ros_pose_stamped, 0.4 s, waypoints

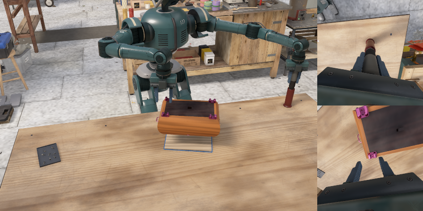R 541 -261 272, 0 0 -100, 54 84 -1, 50. L 528 548 164, 0 0 -100, 54 84 0, 32. Base. Camera 1642 -782 994, -78 35 -53, 42 91 -3
right_pose: {position: {x: 0.5409, y: -0.2612, z: 0.2720}, orientation: {x: -0.280, y: -0.960, z: 0.003, w: 0.000}}
right_gripper: {position: 0.0503}
left_pose: {position: {x: 0.5279, y: 0.5483, z: 0.1641}, orientation: {x: 0.279, y: 0.960, z: -0.001, w: 0.000}}
left_gripper: {position: 0.0320}
base: {forward: 0.0000, left: 0.0000, turn_left: 0.000}

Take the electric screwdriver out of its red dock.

right_pose: {position: {x: 0.5409, y: -0.2611, z: 0.2720}, orientation: {x: -0.280, y: -0.960, z: 0.003, w: 0.001}}
left_pose: {position: {x: 0.5280, y: 0.5486, z: 0.2156}, orientation: {x: 0.278, y: 0.960, z: -0.001, w: 0.000}}
left_gripper: {position: 0.0000}
base: {forward: 0.0000, left: -0.0001, turn_left: 0.000}
